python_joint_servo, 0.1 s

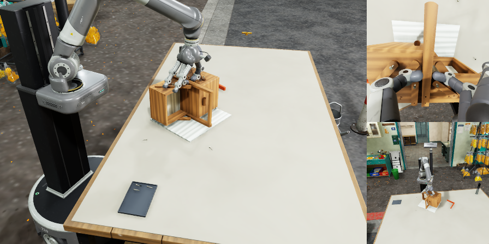R joints -37 24 -10 93 -19 77 109, 551 255 188, -1 -5 -100, -25 -97 5, 20, tips 0 -23 158, 30 124 157, 0 21 160, -30 125 157. Torso joints 643. Base. Camera 1168 -934 855, -40 73 -55, 88 48 0
arm.servo_j([-0.639, 0.422, -0.183, 1.621, -0.337, 1.342, 1.902])
arm.gripper.move(0.020)
arm.move_thumb(0.000, -0.023, 0.158)
arm.move_index(0.030, 0.124, 0.157)
arm.move_middle(0.000, 0.021, 0.160)
arm.move_ring(-0.030, 0.125, 0.157)
torso.move(0.643)
base.move(0.000, 0.000, 0.000)

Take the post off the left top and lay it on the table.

arm.gripper.move(0.015)
arm.move_thumb(0.000, -0.018, 0.158)
arm.move_middle(0.000, 0.017, 0.160)
